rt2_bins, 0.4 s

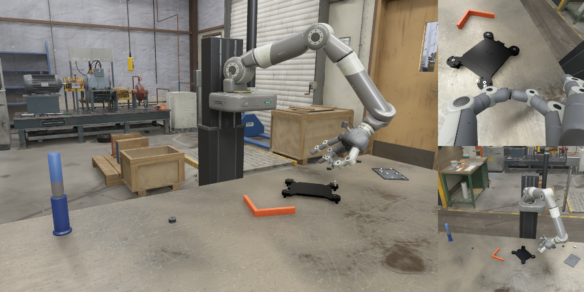R 529 129 77, -24 -66 -71, -96 29 6, 2, tips 0 -14 158, 30 105 171, 0 11 160, -30 106 171. Base. Camera 1342 -880 426, -84 50 -22, 51 86 0

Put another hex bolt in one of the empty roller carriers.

0 110 72 124 92 140 148 255 128 128 128 128 128 128 128 128 128 128 128 128 128 128 128
